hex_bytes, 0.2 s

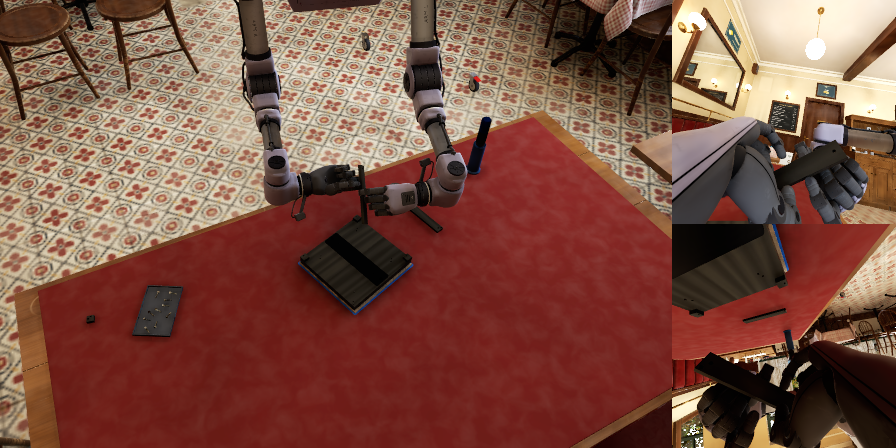R 71 991 958, 89 -38 -24, 43 58 69, 9, tips 15 29 109, 22 61 110, 5 45 63, -12 43 56, -28 40 51. L 71 1008 931, -88 40 25, 46 57 68, 21, tips 15 -22 108, 23 -72 109, 5 -44 74, -11 -40 66, -27 -38 59. Base. Camera 1205, 0 77 64, 100 0 0

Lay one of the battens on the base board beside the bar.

800800800800800800FFF8008008008008008008008008008008008008008008007FA7F6830800800800CC07FF7E480080480E801800800800800800800800800800800800800
